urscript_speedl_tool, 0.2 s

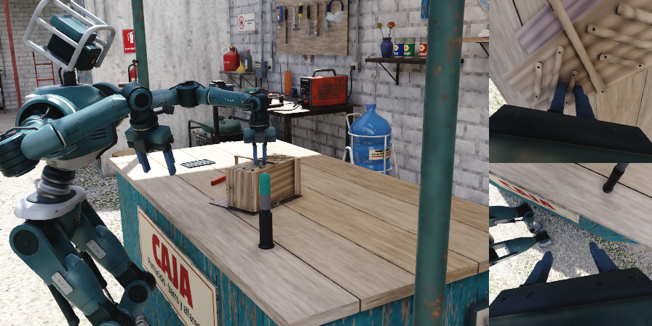R -234 325 1281, 14 94 31, 90 1 -43, 70. L 41 431 1752, 0 100 0, 100 0 4, 19. Base. Camera 599, -1 24 97, 100 3 0

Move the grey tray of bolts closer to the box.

speedl(in_tool([0.000, 0.000, 0.000, 0.00, 0.00, 0.00]), a=5) # right
rq_move(93) # right
speedl(in_tool([-0.011, 0.003, -0.067, 0.00, 0.02, 0.01]), a=5) # left
rq_move(166) # left
set_base([0.000, 0.000, 0.00])
